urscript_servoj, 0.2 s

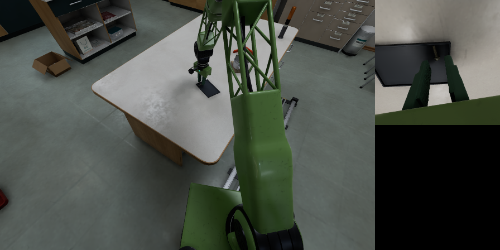R joints -19 48 100 -4 31 -121, 856 260 19, 5 -2 -100, 60 80 1, 26. Torso joints 574. Base. Head 10 55. Camera 11 207 724, 57 10 -82, 17 -98 0
servoj([-0.3279, 0.8350, 1.7379, -0.0767, 0.5372, -2.1048])
rq_move(192)
set_torso([0.574])
set_base([0.000, 0.000, 0.0000])
set_head([0.1737, 0.9587])

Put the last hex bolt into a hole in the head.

servoj([-0.3278, 0.8361, 1.7366, -0.0767, 0.5375, -2.1049])
rq_move(214)
set_base([0.000, 0.000, 0.0004])
